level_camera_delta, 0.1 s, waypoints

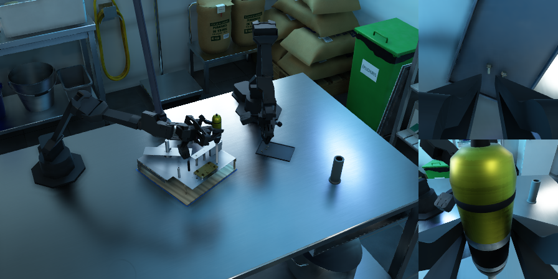R 18 1048 1366, 84 31 45, 47 -1 -88, 34. L 223 1271 1568, 0 100 0, -1 0 -100, 13. Camera 1308, -1 63 78, 100 1 0

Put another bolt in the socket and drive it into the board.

R500501499499500500495 L500500500501500500489
